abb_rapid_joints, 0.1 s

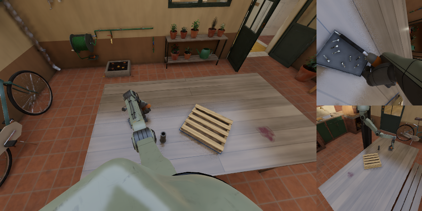R joints -71 42 50 -27 -92 3, 371 534 40, 11 -69 -72, 57 64 -52, 0, tips 44 75 123, 27 48 79, 7 48 78, -14 45 71. Torso joints 629. Base. Head 50 50. Camera 80 59 845, 41 49 -77, 76 -64 0
MoveAbsJ [-70.8,41.8,49.7,-27.0,-91.9,2.7], vmax, fine, tool0;
g_MoveTo 0.0;
Set_thumb [43.8,75.3,123.2];
Set_index [27.0,48.2,78.7];
Set_middle [7.3,47.5,78.2];
Set_ring [-13.5,44.5,71.2];
Set_torso [628.9];
Set_base [0.0,0.0,0.0];
Set_head [49.9,50.0];

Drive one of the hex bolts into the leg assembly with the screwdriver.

MoveAbsJ [-70.2,41.4,51.9,-26.7,-92.9,1.3], vmax, fine, tool0;
Set_thumb [42.8,77.7,121.5];
Set_index [27.8,54.2,69.8];
Set_middle [6.3,56.5,72.2];
Set_ring [-14.2,52.3,66.1];
Set_head [49.7,50.0];
